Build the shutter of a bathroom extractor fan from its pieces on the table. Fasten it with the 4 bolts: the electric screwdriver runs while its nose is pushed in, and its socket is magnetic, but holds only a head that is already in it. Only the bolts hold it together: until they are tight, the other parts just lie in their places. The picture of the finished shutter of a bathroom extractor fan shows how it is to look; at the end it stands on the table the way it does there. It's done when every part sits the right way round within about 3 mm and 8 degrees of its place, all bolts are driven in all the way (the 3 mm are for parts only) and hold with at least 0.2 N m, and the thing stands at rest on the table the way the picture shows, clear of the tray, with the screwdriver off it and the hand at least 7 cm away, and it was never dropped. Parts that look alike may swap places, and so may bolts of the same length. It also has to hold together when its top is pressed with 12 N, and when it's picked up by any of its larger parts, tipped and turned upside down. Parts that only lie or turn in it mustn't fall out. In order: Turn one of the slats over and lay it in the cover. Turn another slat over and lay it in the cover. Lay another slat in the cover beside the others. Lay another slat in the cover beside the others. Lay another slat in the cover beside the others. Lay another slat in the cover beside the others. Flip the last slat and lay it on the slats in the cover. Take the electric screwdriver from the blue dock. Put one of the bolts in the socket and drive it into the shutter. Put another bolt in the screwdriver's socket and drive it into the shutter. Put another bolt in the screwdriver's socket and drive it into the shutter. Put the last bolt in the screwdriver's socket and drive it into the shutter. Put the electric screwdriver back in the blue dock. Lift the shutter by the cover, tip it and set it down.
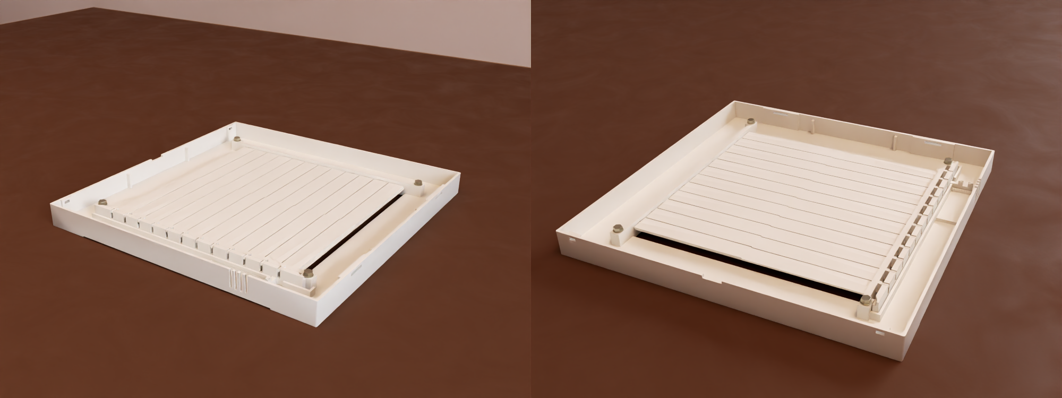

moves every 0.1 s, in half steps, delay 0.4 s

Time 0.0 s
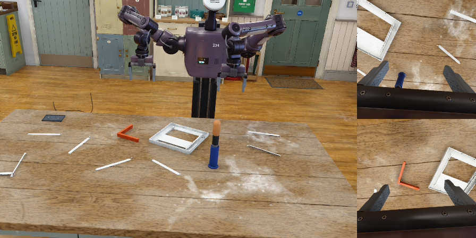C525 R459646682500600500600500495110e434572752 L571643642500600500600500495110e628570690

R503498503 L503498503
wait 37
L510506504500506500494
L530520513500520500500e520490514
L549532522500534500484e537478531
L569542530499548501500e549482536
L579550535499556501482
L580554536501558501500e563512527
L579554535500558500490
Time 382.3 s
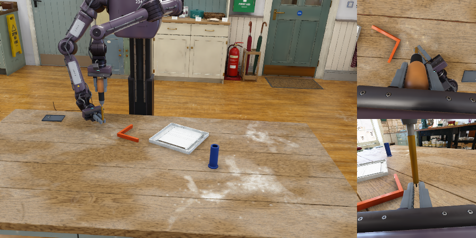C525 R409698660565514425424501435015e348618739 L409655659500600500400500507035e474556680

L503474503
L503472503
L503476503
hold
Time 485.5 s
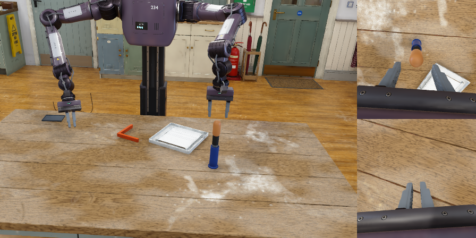C525 R376694632520582447407499464014e338576710 L550652587500600499400501507062e569554654

hold
hold
hold
hold
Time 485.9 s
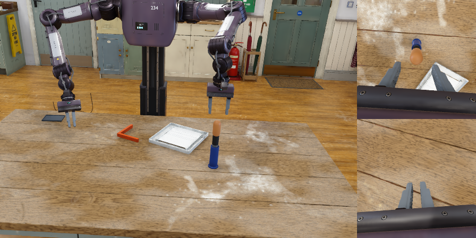C525 R376693632520582447407499464014e338576711 L550649587500600500400500507062e569552654

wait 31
B500503500
B501513500
B502527500
B502539500
B502545500
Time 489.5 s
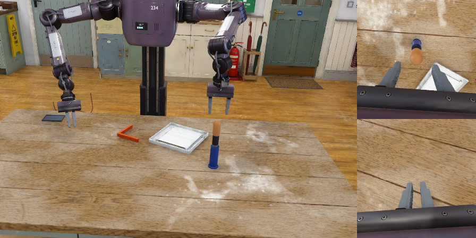C525 R376693632520582447407499464014e338576711 L550649587500600500400500507062e569552654

B502542501
L499498504 B501532501
B501517500
hold
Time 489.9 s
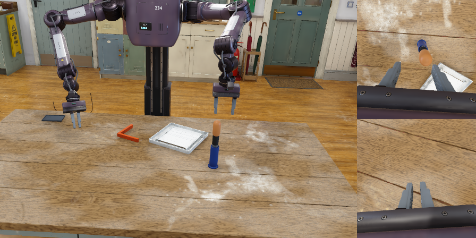C525 R385694631521582447407500464014e349576709 L559649586501600500400501507062e580552653

hold
hold
hold
hold
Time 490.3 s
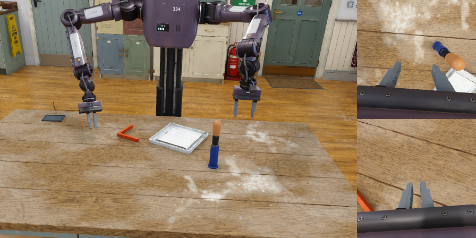C525 R403693629520582447407499463014e363576707 L577650584499600500400499507062e594552651

hold
hold
R497500503
hold
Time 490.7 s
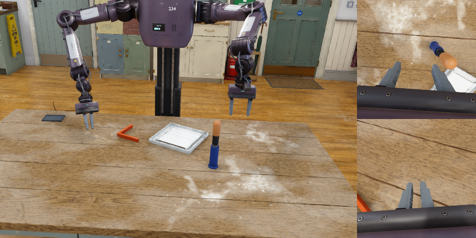C525 R399694629521582447407500464014e363576708 L572649584501600500400501507062e593552651

hold
R501498501
hold
hold
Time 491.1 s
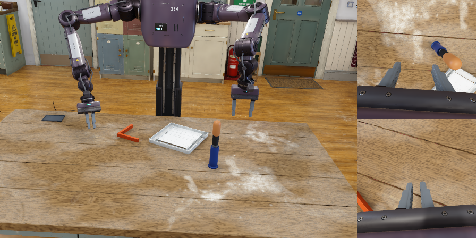C525 R401693629520582447407499463014e363576707 L575650584500600500400500507062e594552651

L499502510500504500500
L484510530500514500500
L470520552500526500500
L460528570500538500500
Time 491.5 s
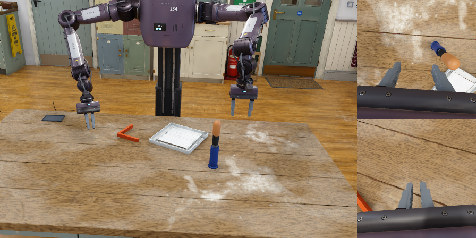C525 R400693629520582447407499464014e363576708 L574649584500600500400500507062e594552651

L455532580500544500500
L453532583500544500500
L451534582501544501500
L450536583501546501500
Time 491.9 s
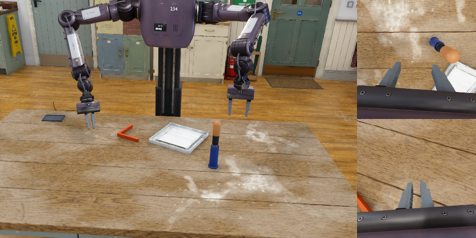C525 R400693629520582447407499464014e363576707 L570652590501600500402501518062e597552653

L448536582500546500495e504522501
L444534577500546500500
L440536573501548501500
L432538564501550501505
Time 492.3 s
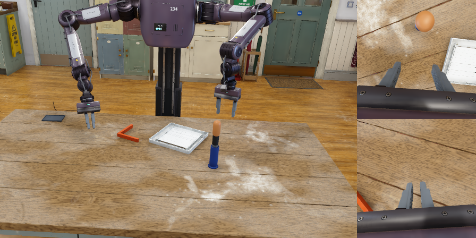C525 R400693629520582447407499464014e363576707 L560660608500600500413501550062e601554658

L425538555500550500490
L419538543500550500494
L415538536500550500486
L411536523499548501500e414522450
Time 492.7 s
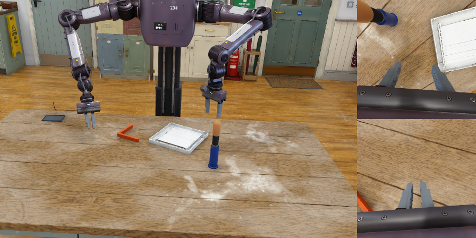C525 R401693629520582447407499464014e363576707 L547668625500600500437500578062e600558656

L408536515500546503492
L409534505500546500500
L409534502500546500491
L408532501500544500500
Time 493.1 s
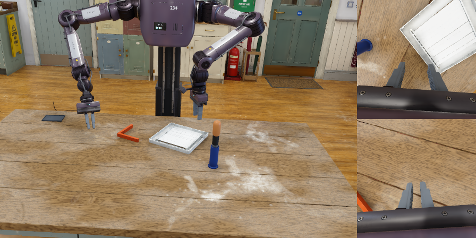C525 R400693629520582447407499464014e363576707 L529677634501600500472500596043e587564646

L408532501499544501488
L407532502500544503500
L415538502500542500500
L436552501500532500500e429550514
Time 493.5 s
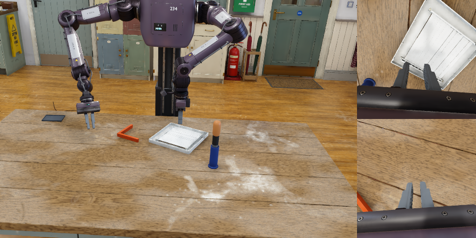C525 R400693629520582447407499464014e363576707 L508685636501600500508500600026e566570638

L462560501499520501500
L486558503e479556521
L499546501e497550520
L507524501
